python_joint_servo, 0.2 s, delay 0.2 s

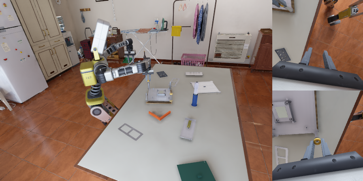R joints 95 8 -104 75 -81 76 -11, 481 11 128, 0 4 -100, -97 24 1, 23. L joints 91 57 -69 118 -79 109 -57, 368 231 273, -1 0 -100, -87 50 1, 37. Torso joints 380. Base. Camera 72 -1347 873, 17 84 -52, 96 -25 -9
right.servo_j([1.655, 0.144, -1.821, 1.314, -1.409, 1.330, -0.188])
right.gripper.move(0.023)
left.servo_j([1.585, 0.989, -1.198, 2.051, -1.381, 1.908, -0.997])
left.gripper.move(0.037)
torso.move(0.380)
base.move(0.000, 0.000, 0.000)

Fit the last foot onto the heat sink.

right.servo_j([1.634, 0.140, -1.832, 1.306, -1.423, 1.311, -0.189])
right.gripper.move(0.010)
left.servo_j([1.585, 0.988, -1.199, 2.049, -1.382, 1.908, -0.998])
